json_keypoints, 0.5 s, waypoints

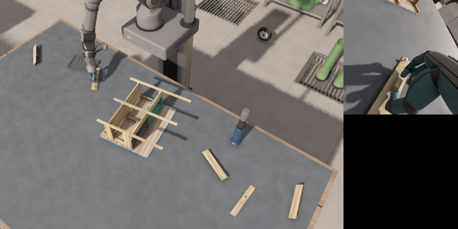R 416 -81 11, -2 -4 -100, 78 63 -4, 17, tips 14 19 91, 14 60 92, 5 37 62. Base. Camera 1033 854 1138, -48 -35 -81, -60 80 1
{"arm": {"points": [418.4, -75.9, 131.1, 401.7, -92.4, 12.0, 430.1, -69.3, 10.4], "thumb": [14.0, 19.2, 90.7], "index": [13.9, 59.9, 91.8], "middle": [5.4, 36.9, 62.2]}, "base": [0.0, 0.0, 0.000]}

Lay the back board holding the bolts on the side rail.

{"arm": {"points": [419.1, -76.8, 124.7, 402.5, -93.4, 5.6, 431.1, -70.2, 4.1], "thumb": [13.7, 18.6, 91.5], "index": [13.9, 59.3, 91.7], "middle": [5.4, 36.7, 62.0]}, "base": [-0.1, 0.1, 0.000]}
